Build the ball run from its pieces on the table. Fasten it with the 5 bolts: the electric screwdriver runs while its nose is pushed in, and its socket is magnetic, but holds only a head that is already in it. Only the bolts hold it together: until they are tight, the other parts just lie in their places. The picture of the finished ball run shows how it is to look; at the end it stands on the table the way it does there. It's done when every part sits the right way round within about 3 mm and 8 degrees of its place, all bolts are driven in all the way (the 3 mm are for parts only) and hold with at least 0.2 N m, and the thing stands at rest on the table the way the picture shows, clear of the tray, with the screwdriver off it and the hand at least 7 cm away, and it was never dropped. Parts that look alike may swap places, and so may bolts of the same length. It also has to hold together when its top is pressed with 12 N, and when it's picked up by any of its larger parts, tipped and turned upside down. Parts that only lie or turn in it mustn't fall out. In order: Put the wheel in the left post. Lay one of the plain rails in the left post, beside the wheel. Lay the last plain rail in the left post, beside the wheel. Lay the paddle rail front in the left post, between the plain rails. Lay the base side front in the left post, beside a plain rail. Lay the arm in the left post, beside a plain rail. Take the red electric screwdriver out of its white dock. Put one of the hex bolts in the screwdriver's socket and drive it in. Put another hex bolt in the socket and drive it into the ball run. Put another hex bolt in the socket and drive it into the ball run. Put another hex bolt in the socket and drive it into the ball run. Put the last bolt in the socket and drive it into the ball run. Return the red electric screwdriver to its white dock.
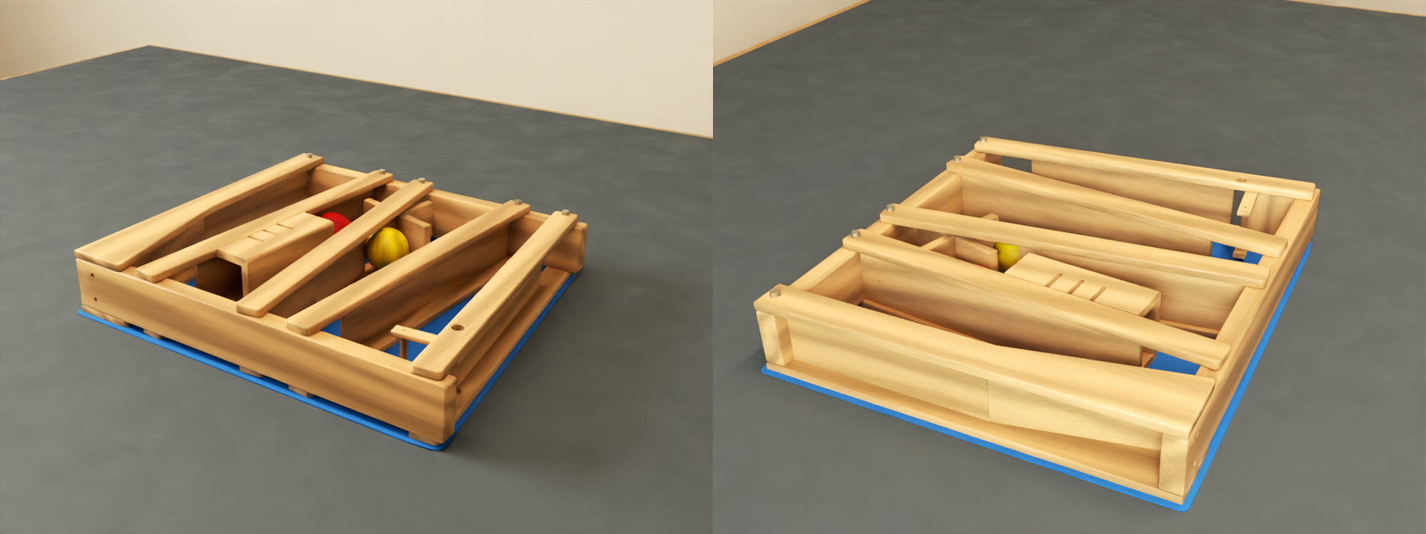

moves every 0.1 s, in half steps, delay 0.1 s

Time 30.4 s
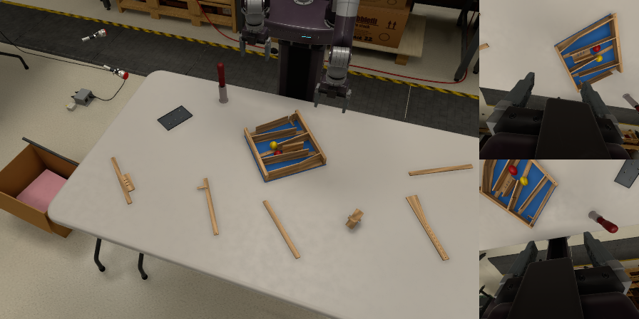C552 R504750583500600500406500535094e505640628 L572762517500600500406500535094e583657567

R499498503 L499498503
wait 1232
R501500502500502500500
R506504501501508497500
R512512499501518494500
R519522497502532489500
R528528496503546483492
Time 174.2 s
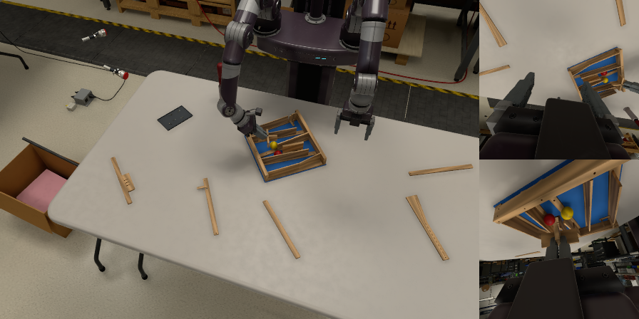C552 R512811527564577501498500600007e488707558 L586762483500600500405500532094e595658534

hold
hold
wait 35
R499502503
R499510503
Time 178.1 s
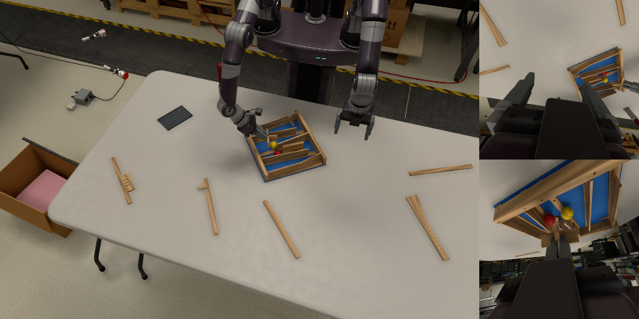C552 R512811527564577501498500600007e488707559 L586762483500600500405500532094e595658534

R498524501
R497538502
R497546502499502498500
R498552504
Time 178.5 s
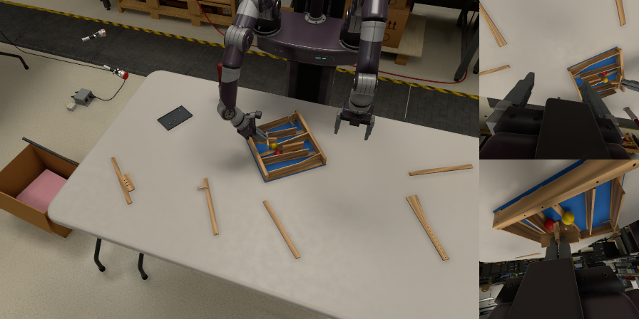C552 R511818527564576502498500600007e487715558 L586762483500600500405500532094e595658534

R498550504
R499544503500500500500
R500530500
R501516502
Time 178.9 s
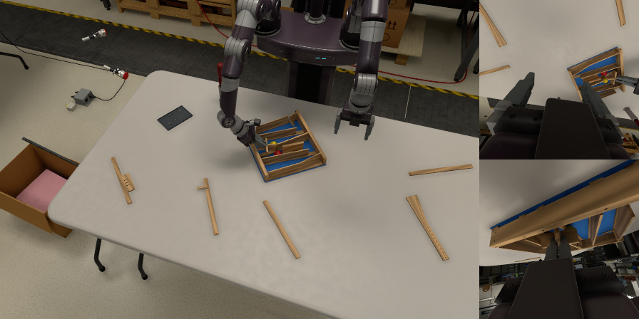C552 R511828528565576502498499600007e487723557 L586762483500600500405500532094e595658534

hold
R499502503e497498492
hold
hold
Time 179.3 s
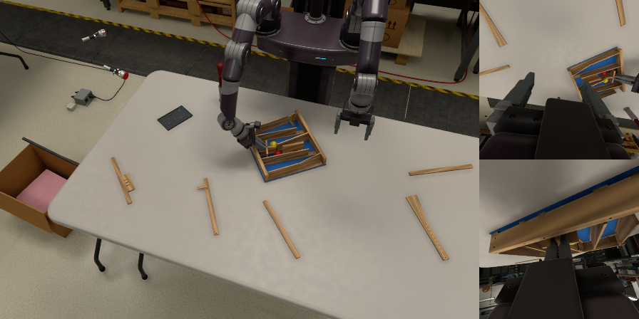C552 R511830528565576501498499600007e486725556 L586762483500600500405500532094e595658534

hold
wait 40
R501500502
hold
R500502500
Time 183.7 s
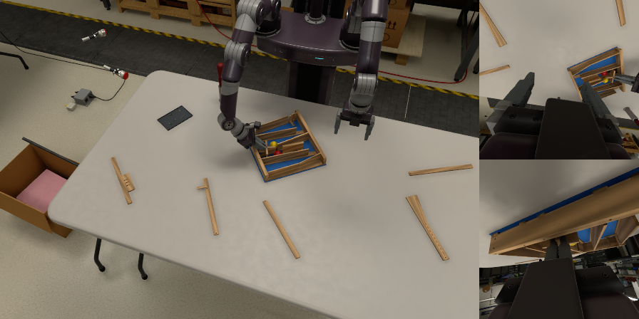C552 R511831528565576501498499600007e486725556 L586762483500600500405500532094e595658534

R498504501
R499504503
R501502502
R501500502
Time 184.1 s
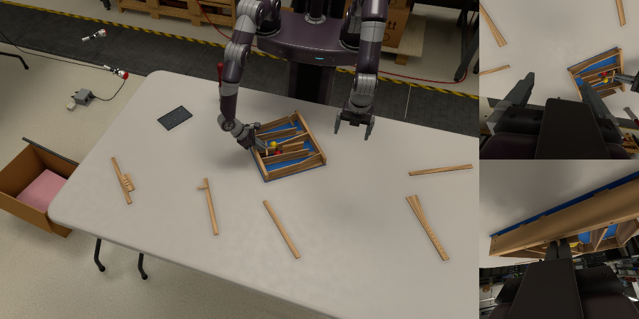C552 R511832528565576501498500600007e486726556 L586762483500600500405500532094e595658534

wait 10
R501500502
R501502502
hold
R501498502500500500507
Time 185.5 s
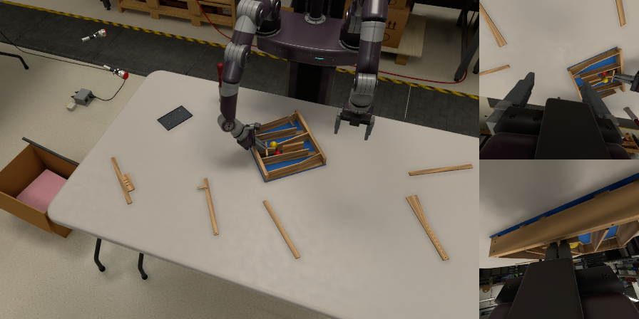C552 R511832528565576501498500600007e486727556 L586762483500600500405500532094e595658534

hold
hold
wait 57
L504500502500498500500
R499492503 L513506506500492500500
